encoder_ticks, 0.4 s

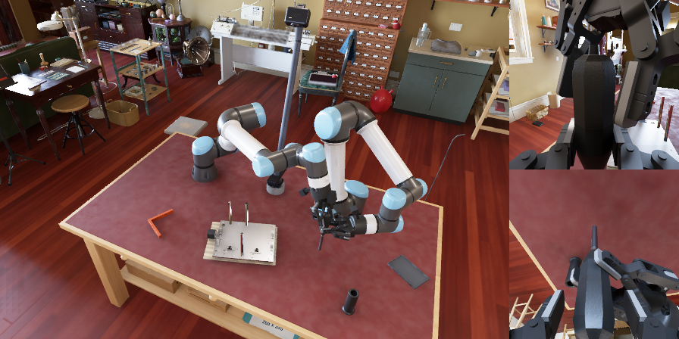R joints 55 41 44 104 84 -19, 417 359 319, 10 32 -94, -97 26 -1, 60. L joints -62 -12 134 32 31 0, 414 367 269, 50 -86 0, -86 -50 -1, 32. Camera 1371 488 1252, -72 -33 -61, -42 91 2
2668,2518,2551,3232,2999,1827,60,1347,1916,3569,2407,2405,2048,32

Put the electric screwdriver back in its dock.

2668,2529,2473,3166,2998,1827,60,1347,1915,3569,2406,2405,2047,22
